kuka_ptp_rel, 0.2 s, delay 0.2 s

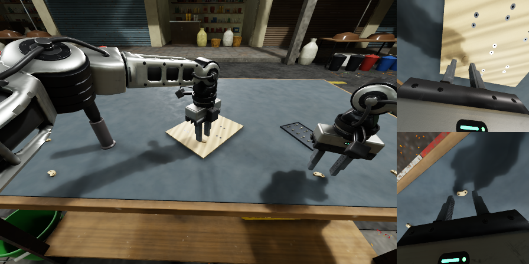R joints 114 66 -116 108 -82 83 -122, 411 -323 31, 0 0 -100, 32 95 0, 42. L joints 104 4 -111 61 -68 80 -78, 529 8 39, 0 0 -100, 75 -66 0, 30. Torso joints 231. Base. Camera 127 4 358, 79 4 -61, 5 -100 0

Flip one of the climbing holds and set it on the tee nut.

L: PTP_REL {A1 -0.56, A2 -0.40, A3 -0.12, A4 -0.82, A5 -0.18, A6 -0.21, A7 -0.36}
